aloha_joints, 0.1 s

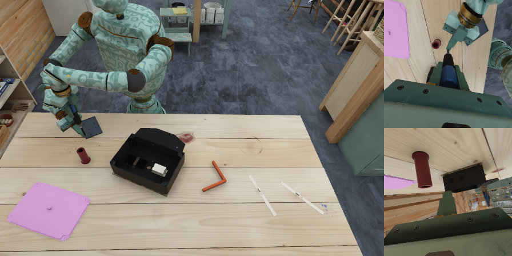R joints 62 23 -71 80 114 -50 139, 528 47 134, 8 85 -53, -100 9 0, 0. L joints 104 16 -85 77 138 -121 21, 534 63 308, -3 -2 -100, -99 -16 3, 27. Torso joints 319. Base. Camera 946 849 1083, -59 -28 -76, -48 88 4
[1.820, 0.287, -1.491, 1.340, 2.401, -2.105, 0.375, 0.25, 1.083, 0.407, -1.233, 1.398, 1.989, -0.869, 2.432, 0.00, 0.319, 0.000, 0.000, 0.000]

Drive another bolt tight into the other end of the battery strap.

[1.820, 0.288, -1.490, 1.342, 2.399, -2.104, 0.375, 0.00, 1.083, 0.408, -1.234, 1.400, 1.990, -0.869, 2.432, 0.00, 0.319, 0.000, 0.000, 0.000]
